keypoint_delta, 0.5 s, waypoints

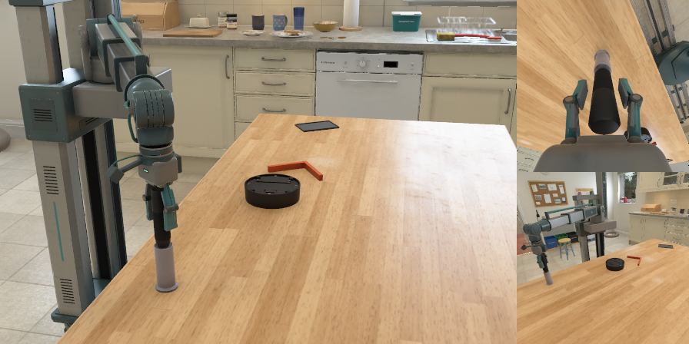R -203 514 1099, -1 100 2, -67 -2 75, 52. Base. Camera 674, -1 36 93, 100 2 0

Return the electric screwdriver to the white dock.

R500469501497499504503499497
